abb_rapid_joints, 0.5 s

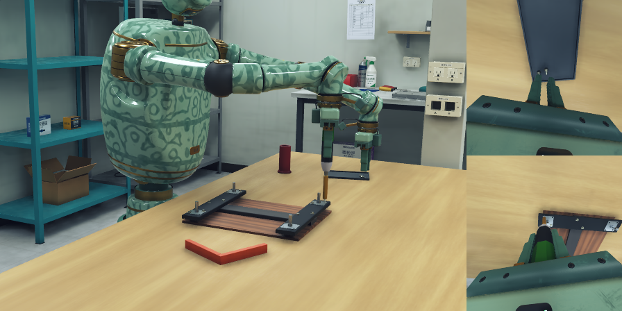R joints 94 13 -80 56 118 -115 60, 628 -118 168, 0 -1 -100, 34 -94 0, 30. L joints 86 36 -92 57 113 -89 44, 616 332 38, 0 0 -100, 5 100 0, 13. Torso joints 273. Base. Camera 1164 -1779 502, -43 88 -20, 90 44 2
T_ROB_R: MoveAbsJ [94.0,13.3,-79.6,55.6,118.2,-115.5,59.8], vmax, fine, tool0;
T_ROB_R: g_MoveTo 29.6;
T_ROB_L: MoveAbsJ [86.0,36.5,-92.1,56.5,112.5,-89.3,44.2], vmax, fine, tool0;
T_ROB_L: g_MoveTo 12.9;
Set_torso [272.7];
Set_base [0.0,0.0,0.0];

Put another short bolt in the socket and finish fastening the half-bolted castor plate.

T_ROB_R: MoveAbsJ [93.9,14.1,-79.5,56.5,118.4,-115.4,59.9], vmax, fine, tool0;
T_ROB_R: g_MoveTo 0.5;
T_ROB_L: MoveAbsJ [86.0,36.5,-92.1,56.6,112.5,-89.3,44.2], vmax, fine, tool0;
